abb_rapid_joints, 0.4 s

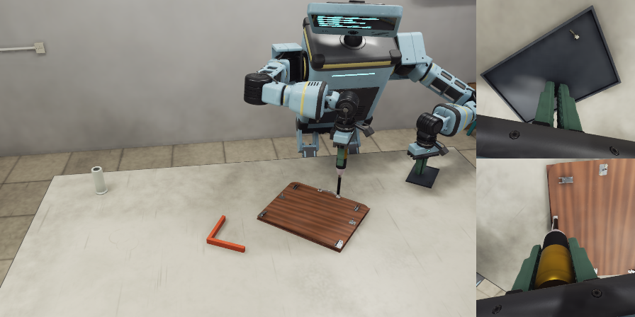R joints 126 32 -96 99 97 -87 7, 510 -128 180, 0 1 -100, 87 -50 -1, 35. L joints 71 54 -63 127 -118 95 75, 378 237 17, 0 0 -100, 18 -98 0, 6. Torso joints 390. Base. Camera 1791 -573 995, -85 6 -52, 8 100 -3
T_ROB_R: MoveAbsJ [126.2,31.7,-95.9,99.4,96.7,-86.8,7.2], vmax, fine, tool0;
T_ROB_R: g_MoveTo 34.7;
T_ROB_L: MoveAbsJ [71.4,54.0,-63.0,127.1,-118.1,95.1,75.4], vmax, fine, tool0;
T_ROB_L: g_MoveTo 6.0;
Set_torso [390.1];
Set_base [0.0,0.0,0.0];

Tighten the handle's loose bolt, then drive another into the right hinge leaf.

T_ROB_R: MoveAbsJ [126.3,31.7,-95.9,99.4,96.8,-86.9,7.2], vmax, fine, tool0;
T_ROB_R: g_MoveTo 24.8;
T_ROB_L: MoveAbsJ [71.7,54.7,-62.4,125.1,-117.3,94.3,73.1], vmax, fine, tool0;
T_ROB_L: g_MoveTo 21.4;
Set_base [0.1,-0.2,0.0];
